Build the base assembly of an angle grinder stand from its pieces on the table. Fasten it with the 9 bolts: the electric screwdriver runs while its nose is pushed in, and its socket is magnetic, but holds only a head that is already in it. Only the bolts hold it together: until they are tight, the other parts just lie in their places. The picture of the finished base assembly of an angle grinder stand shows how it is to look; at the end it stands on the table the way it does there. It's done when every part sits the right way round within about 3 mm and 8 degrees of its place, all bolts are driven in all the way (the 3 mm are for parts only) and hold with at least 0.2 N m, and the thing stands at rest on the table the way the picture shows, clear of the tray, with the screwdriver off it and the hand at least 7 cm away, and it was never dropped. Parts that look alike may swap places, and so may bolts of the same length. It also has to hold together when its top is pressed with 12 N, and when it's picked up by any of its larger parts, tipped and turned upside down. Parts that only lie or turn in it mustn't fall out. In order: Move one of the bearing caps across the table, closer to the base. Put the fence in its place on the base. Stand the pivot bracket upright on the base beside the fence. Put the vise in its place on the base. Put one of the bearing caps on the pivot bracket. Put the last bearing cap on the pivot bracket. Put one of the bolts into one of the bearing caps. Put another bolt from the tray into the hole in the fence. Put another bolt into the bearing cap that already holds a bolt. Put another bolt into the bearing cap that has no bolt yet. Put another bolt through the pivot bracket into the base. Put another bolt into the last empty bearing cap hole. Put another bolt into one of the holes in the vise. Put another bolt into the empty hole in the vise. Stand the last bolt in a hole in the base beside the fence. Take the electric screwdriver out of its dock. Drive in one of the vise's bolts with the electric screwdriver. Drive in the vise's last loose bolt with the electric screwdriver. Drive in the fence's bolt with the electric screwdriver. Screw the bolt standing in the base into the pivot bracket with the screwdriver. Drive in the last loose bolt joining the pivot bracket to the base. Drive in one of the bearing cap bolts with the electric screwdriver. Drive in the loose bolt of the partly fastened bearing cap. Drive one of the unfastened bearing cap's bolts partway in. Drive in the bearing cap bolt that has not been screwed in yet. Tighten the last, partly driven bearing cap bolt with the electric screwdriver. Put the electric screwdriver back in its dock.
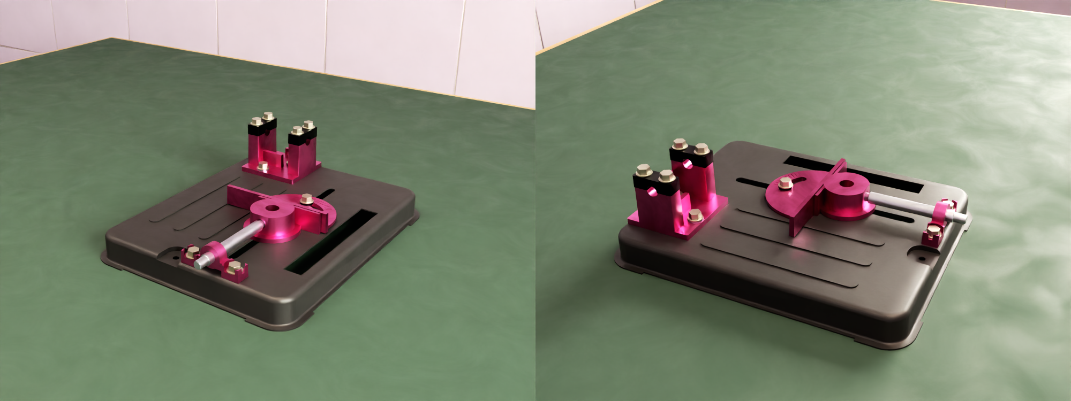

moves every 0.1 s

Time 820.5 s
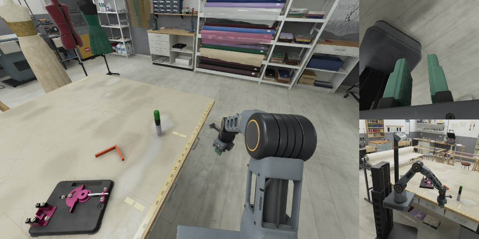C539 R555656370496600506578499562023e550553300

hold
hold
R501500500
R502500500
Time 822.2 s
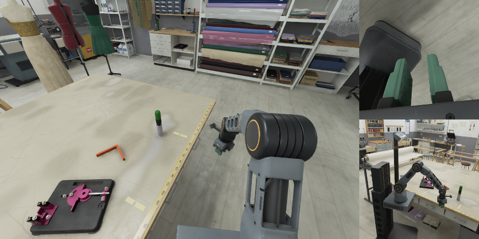C539 R555656370496600507578499562023e549553302

R483500502500496500500 B508500532
R481500501500496500500 B510500540
R482500501500496500500 B512501548
R482500500500496500500 B513501555
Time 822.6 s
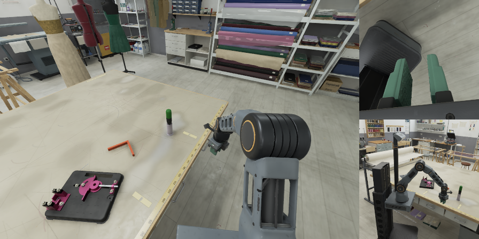C539 R548656371496600506574499567023e547553301

R484500500500497500500 B515501561
R485500500500497500500 B517501567
R486500500500497500500 B519501574
R486500500500497500500 B519502579
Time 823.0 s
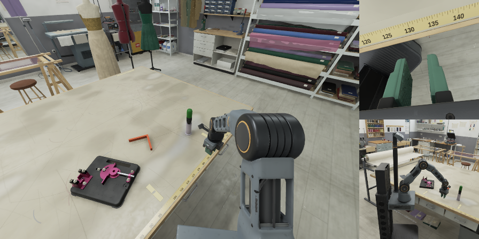C539 R541656371496600506571499570023e544553301

R488500500500497500500 B521502584
R489500500500497500500 B522502587
R492500500 B522502588
R494500499500499500500 B522502590
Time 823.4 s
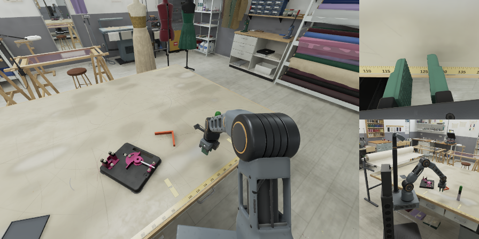C539 R537656371496600506569499573023e542553301

R496499499 B522502590
R498500500 B522502588
R500500500 B522502587
R502500500 B522502584
